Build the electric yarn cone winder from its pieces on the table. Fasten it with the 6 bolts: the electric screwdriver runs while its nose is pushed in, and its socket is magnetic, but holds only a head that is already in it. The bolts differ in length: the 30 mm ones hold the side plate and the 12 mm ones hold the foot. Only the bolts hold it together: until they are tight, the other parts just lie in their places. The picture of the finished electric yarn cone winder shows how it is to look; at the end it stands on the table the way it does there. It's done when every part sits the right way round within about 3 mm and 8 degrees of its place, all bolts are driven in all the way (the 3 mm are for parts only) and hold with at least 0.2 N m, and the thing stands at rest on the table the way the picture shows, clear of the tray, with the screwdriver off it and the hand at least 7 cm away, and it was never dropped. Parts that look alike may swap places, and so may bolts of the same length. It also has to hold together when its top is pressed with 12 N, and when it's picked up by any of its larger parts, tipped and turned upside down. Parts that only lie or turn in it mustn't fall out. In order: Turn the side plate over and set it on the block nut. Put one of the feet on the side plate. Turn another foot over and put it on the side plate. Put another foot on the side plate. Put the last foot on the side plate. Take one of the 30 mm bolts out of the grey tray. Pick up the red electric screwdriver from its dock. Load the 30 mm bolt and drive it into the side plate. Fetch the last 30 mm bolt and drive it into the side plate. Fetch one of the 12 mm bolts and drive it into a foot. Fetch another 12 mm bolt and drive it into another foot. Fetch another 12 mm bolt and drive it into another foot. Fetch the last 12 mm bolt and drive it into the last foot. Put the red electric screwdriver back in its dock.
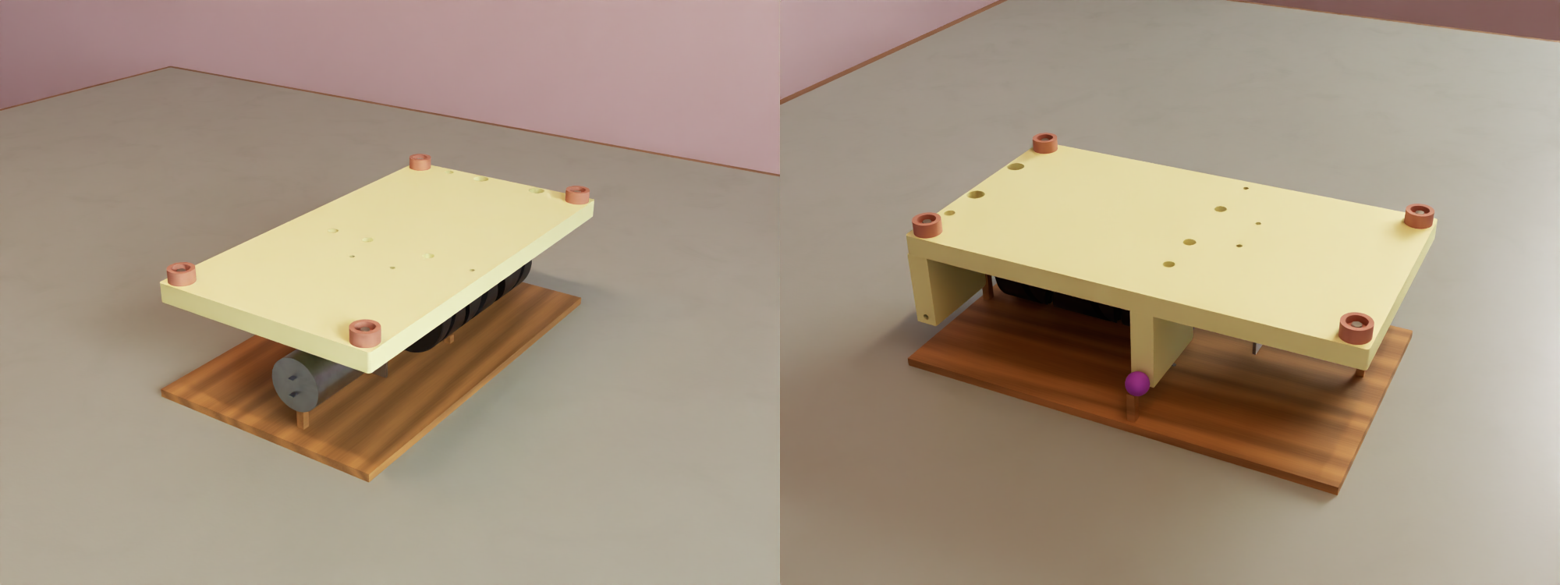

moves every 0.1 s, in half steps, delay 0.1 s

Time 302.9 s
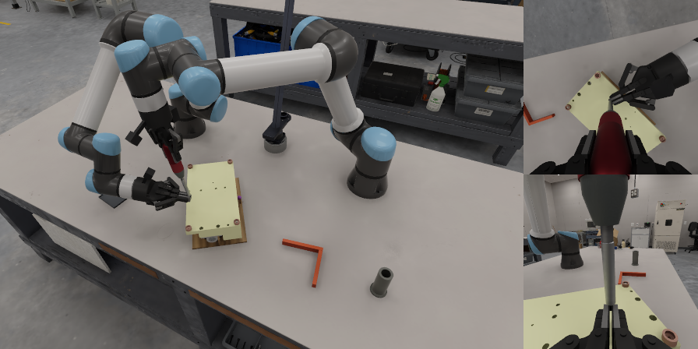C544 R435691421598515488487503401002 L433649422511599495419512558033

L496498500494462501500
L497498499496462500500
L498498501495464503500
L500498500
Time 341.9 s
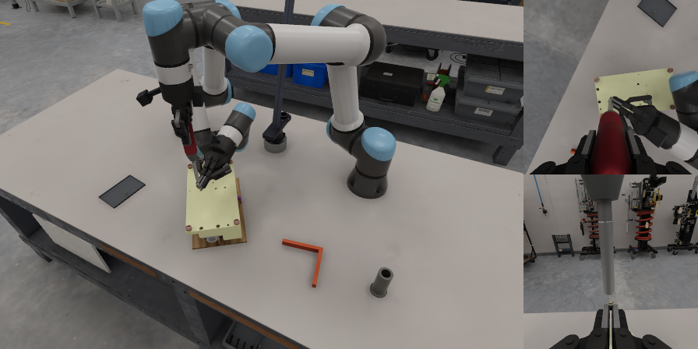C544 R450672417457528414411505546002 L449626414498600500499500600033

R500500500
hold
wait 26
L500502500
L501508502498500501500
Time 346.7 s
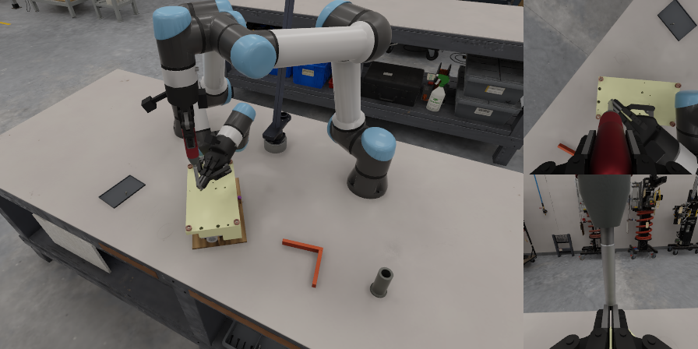C544 R450672417457529414411505546002 L449630416496600495478504597033

L502500504499462503500
L502500504499462503500
L502498504499462503500
L503498501501462502500
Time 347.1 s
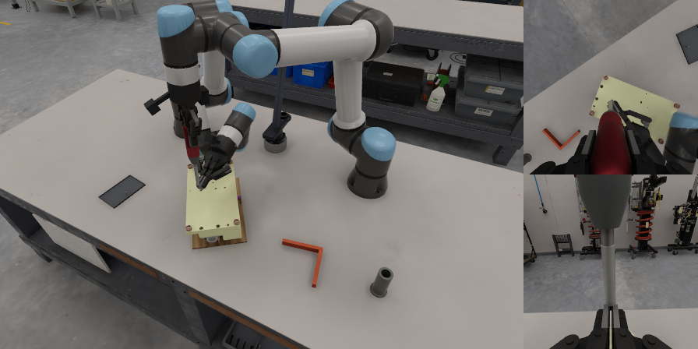C544 R450672417457529414411505546002 L450630417495600492447504585033

L504498503499462503500
L504498503499462503500
L502498504499464503500
L502500504499462503500
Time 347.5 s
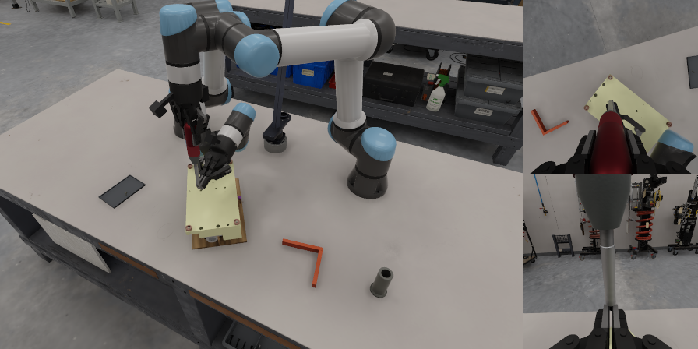C544 R450672417457528414411505546002 L450630418494599490425502566033

L502500504499462503500
L502500504500462504500
L501498502502462504500
L501498502502464504500
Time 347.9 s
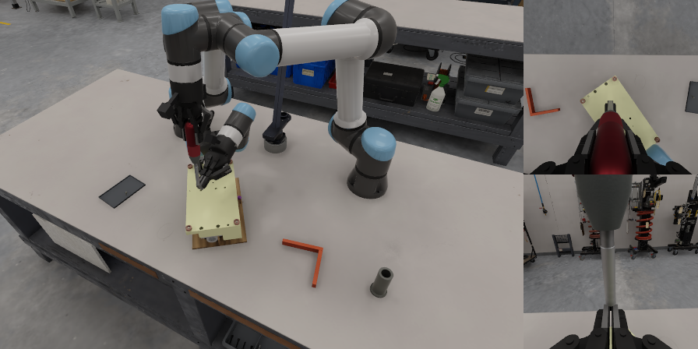C544 R450672417457529414411505546002 L451630418494599488411500545033

L500500500
L500500500501500497500
L498500501501506497500
hold
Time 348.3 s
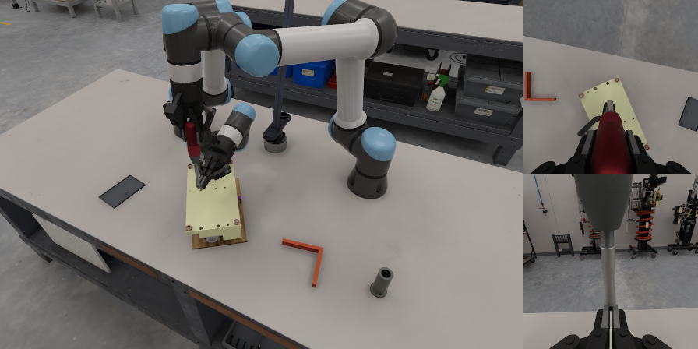C544 R450672417457529414411505546002 L451631418494599488404498528033

hold
hold
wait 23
R500500500500500500514
R500500500500500500508
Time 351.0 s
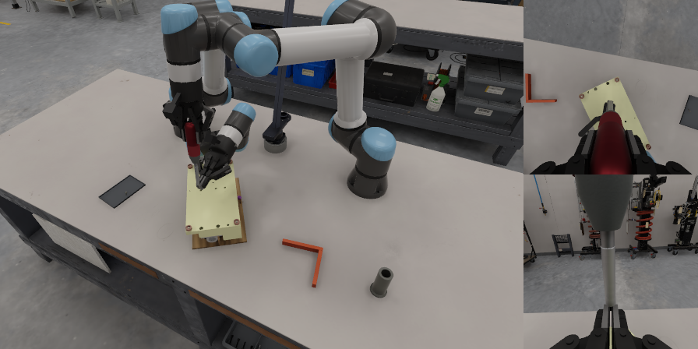C544 R450672417457529414411505546002 L451631419494599487404498529033

hold
hold
hold
R503498505
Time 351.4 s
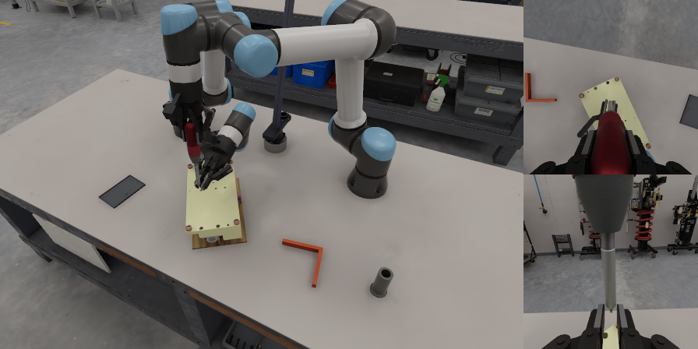C544 R450672417457529414411505546014 L451631419495599488404498529033

R505498513
R498502526499504498500
R485508532499510494503
R470514533500518487500
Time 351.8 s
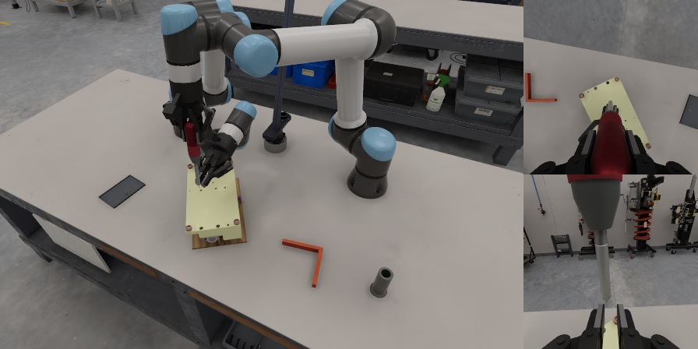C544 R450672420456529415412505547014 L451631419495599488404498529033

R455520530499524480500
R447526528500528478496
R448526525499530476500
R450524526499532476500
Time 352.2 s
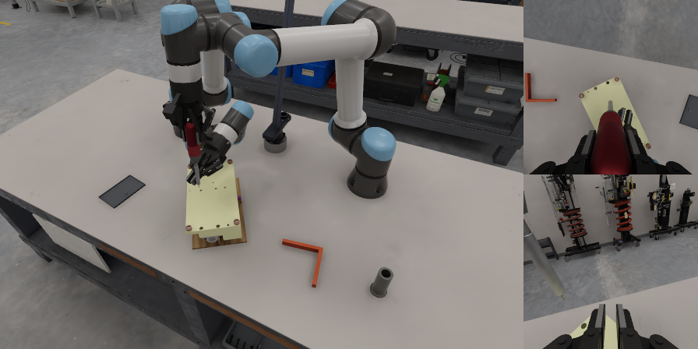C544 R440677427446535424424519562013 L451631419495599488404498529033

R454524524501530475500
R456522523501530475500
R455522521501530475500
R453522522501530477500
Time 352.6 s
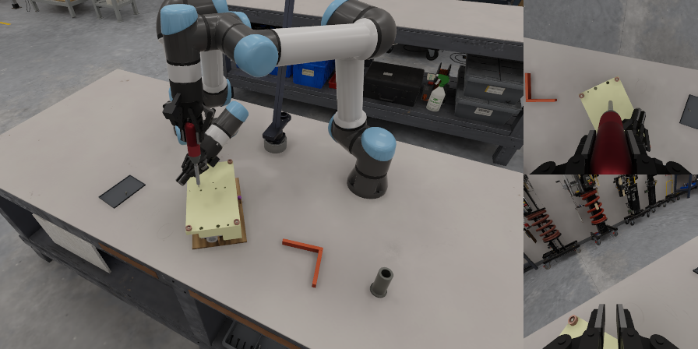C544 R431682431438544435442531575013 L451631419495599488404498529033

R454520519499530476500
R456520518499530476500
R456520520501530475500
R456520520501530475500
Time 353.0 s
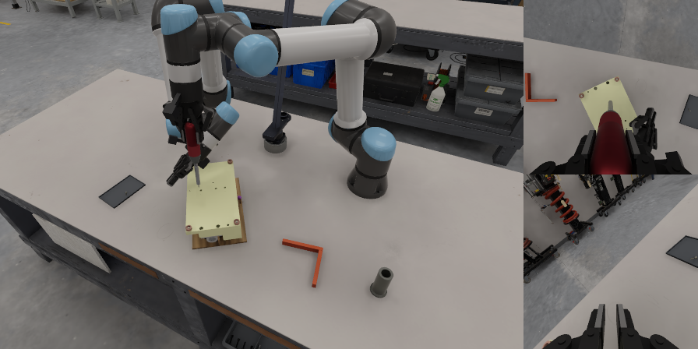C544 R419687436434556450470541586013 L451631419495599488404498529033

R459520517501528475500
R460520518499530476500 L501494497
R459520521499530476500 L502488499
R458520524501530475500 L505490513
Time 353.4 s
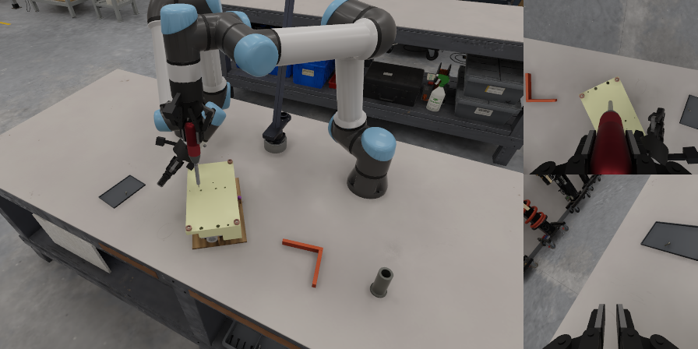C544 R410692440436568464497545589013 L451630418495599488404498529033

R460518523499528476500 L509498531
R462518522500528478500 L516510553502500499500
R461520520500530478500 L521520570
R458520519499530476500 L522530581504500498500
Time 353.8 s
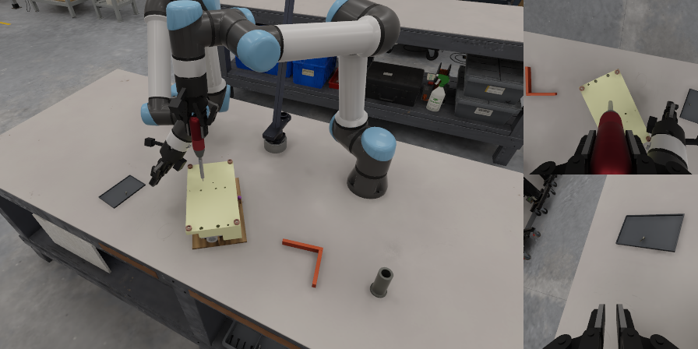C544 R401697445442578477524543587013 L453631427495599489404498529033

R456520520499528476500 L520536582505500497500
R456522520501528475500 L521538584505500497500
R456524520501530475500 L522540590505500497500
R456520518499530476500 L520540591506500499500
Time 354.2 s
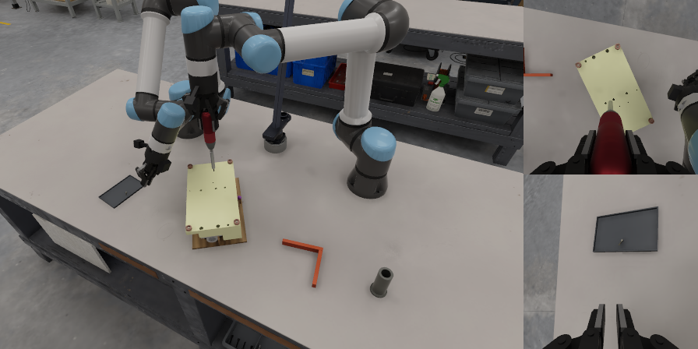C544 R393701449452587487547538580013 L457639443496600491404499529033

R455520517497530477500 L520542591506500499500
R456522516499528476500 L523540587505500497500
R456524518499528476500 L526538586505500497500
R458524519500530478500 L522540577
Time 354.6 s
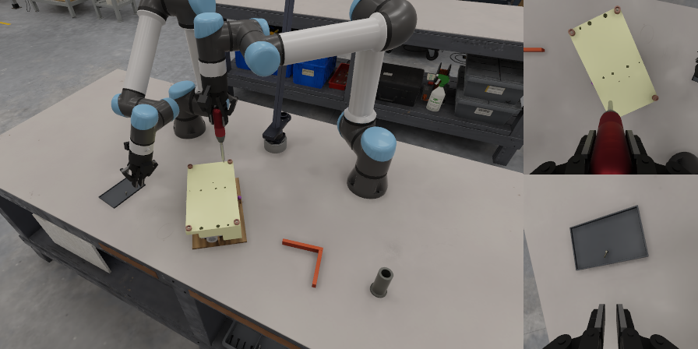C544 R383706453467594495570528566013 L462648462498600495404499529033

R459526521499530476500 L514542567504500500500
R457526522499528476500 L510536545
R455524521500528478500 L507526521
R454530519498528479500 L501514506502500499500
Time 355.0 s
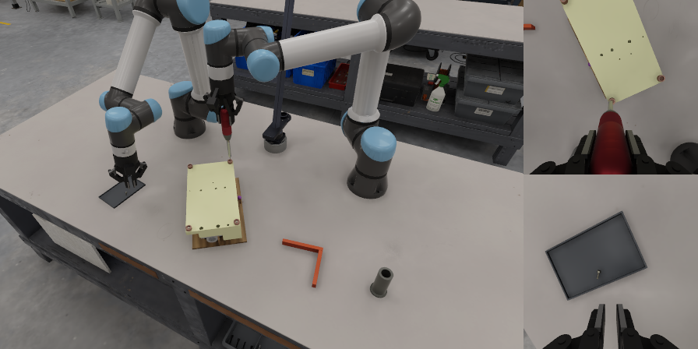C544 R373712458486599500588513546013 L465658477498600497404499529033

R453536518498528479500
R464538514499520485500
R480530508500510491500
R491520505
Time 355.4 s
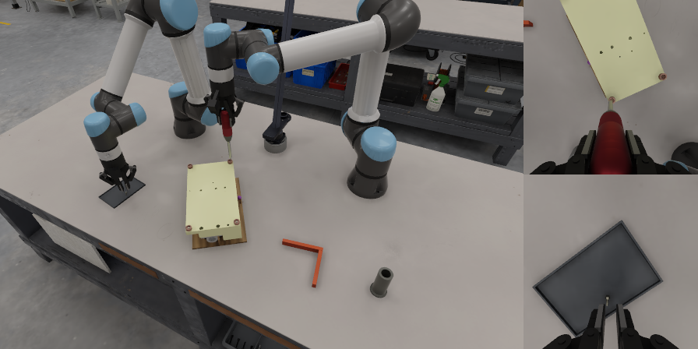C544 R365720461499600500595501530013 L465659477499600498404499529033

hold
R500500500
hold
hold
hold
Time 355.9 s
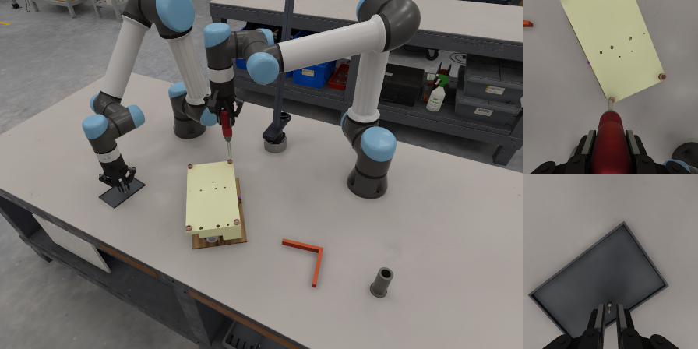C544 R364721462500600500595500530013 L465659477499600498404499529033

hold
hold
hold
hold
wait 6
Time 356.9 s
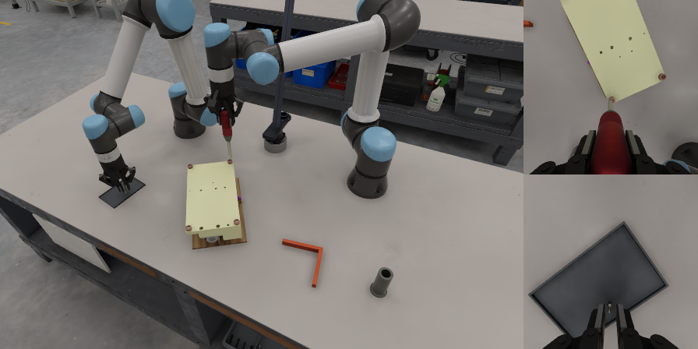C544 R364721462500600500595500530013 L465659477499600498404499529033

hold
hold
hold
hold
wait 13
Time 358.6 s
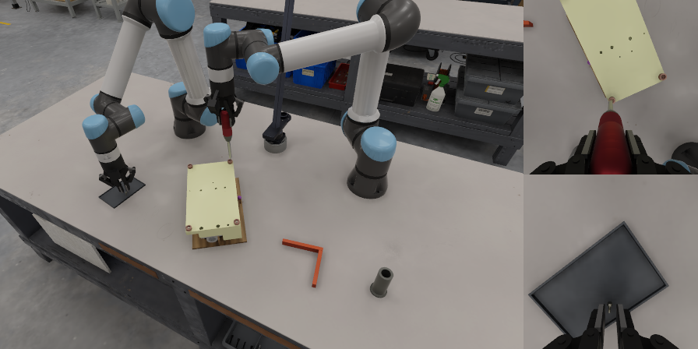C544 R364721462500600500595500530013 L465659477499600498404499529033

hold
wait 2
R498506501 L496500502
R498512501 L495504503
R498512501 L495508503
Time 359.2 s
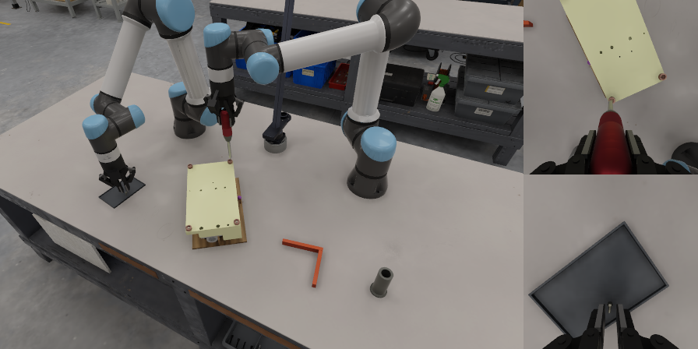C544 R364722462500600500595500530013 L465659477499600498404499529033

R500508500 L498510501
R500506500 L500508500
R500504500 L500504500
R497502499 L500502500
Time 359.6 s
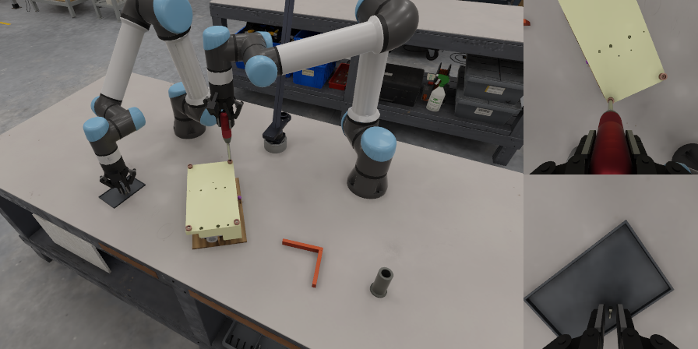C544 R363724462500600500595500530013 L465661478499600498404500529033

R495502498
R494500497 L500500500
R491498496 L500500500
R489500497 L500502500
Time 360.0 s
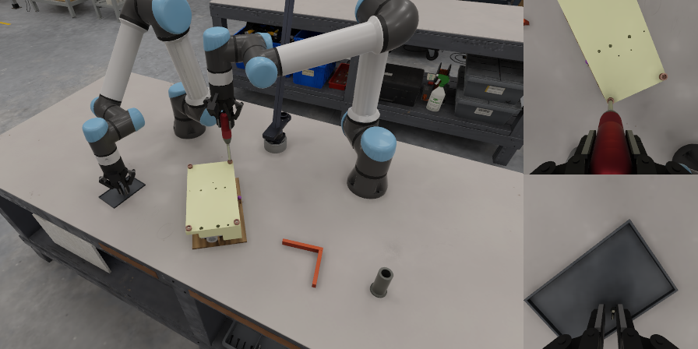C544 R362724462500600500595500530013 L464662478499600498404499529033

R490500498 L500502500
R490500498
R490498498
R492500497
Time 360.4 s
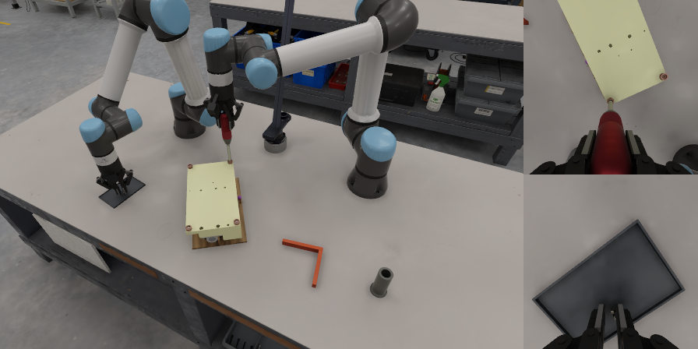C544 R360724461500600500595500530013 L464663478499600498404499529033

R491500496
R491500496
R492500497
hold
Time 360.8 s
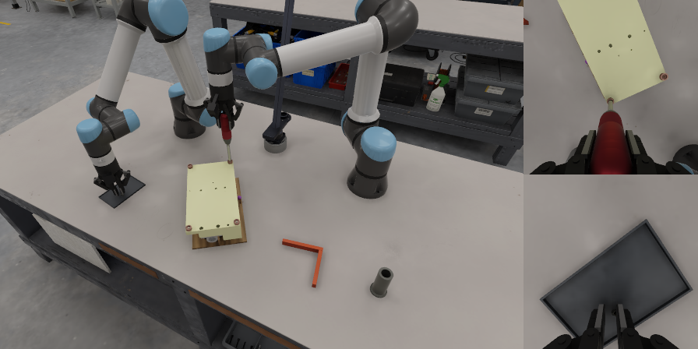C544 R359724460500600500595500530013 L464663478499600498404499529033

R497500499
R497494499
R497486499
R500472500
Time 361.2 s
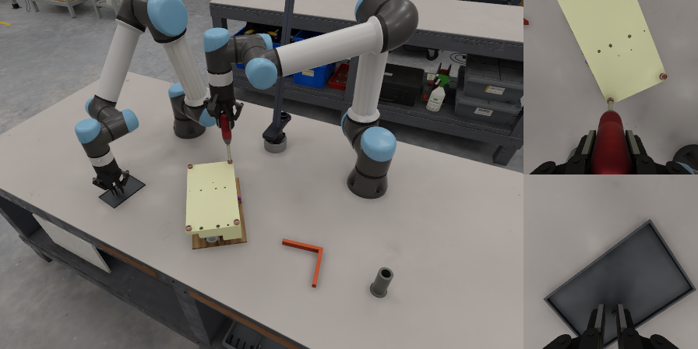C544 R357724460500600500595500530013 L464663478499600498404499529033

R500466500
R500474500
R500490500500500500500
hold
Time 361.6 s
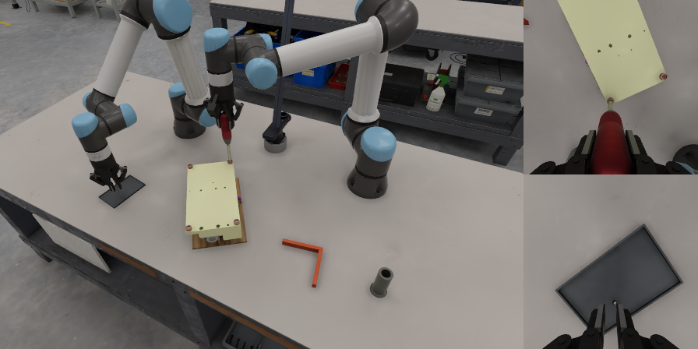C544 R357718460500600500595500530013 L464663478499600498404499529033

hold
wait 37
L500502500
L502504499
L501504497
